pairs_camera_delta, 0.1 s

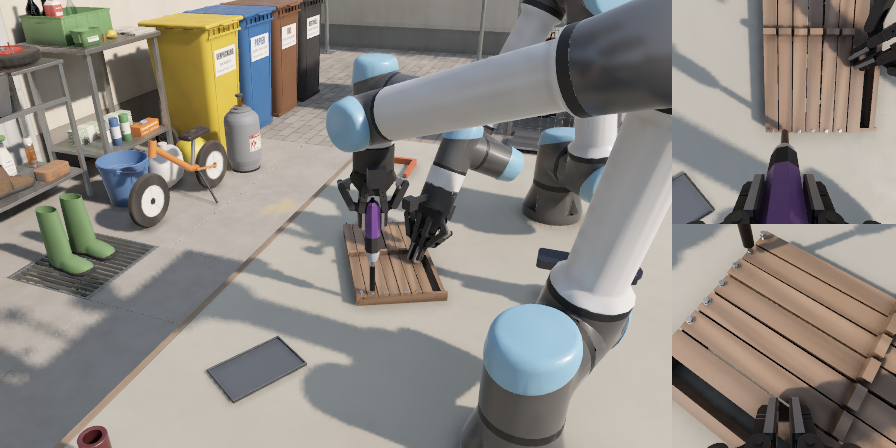R 179 58 1253, -33 92 19, -61 -36 70, 9. L 69 -13 1075, 2 88 47, 100 -5 6, 29. Camera 1454, -2 -88 -47

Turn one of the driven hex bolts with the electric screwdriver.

R: position x=+1 y=+7 z=+3 rotation rx=+0.1 ry=+0.2 rz=-0.4 grip=+1 | L: position x=+0 y=-1 z=+0 grip=-10
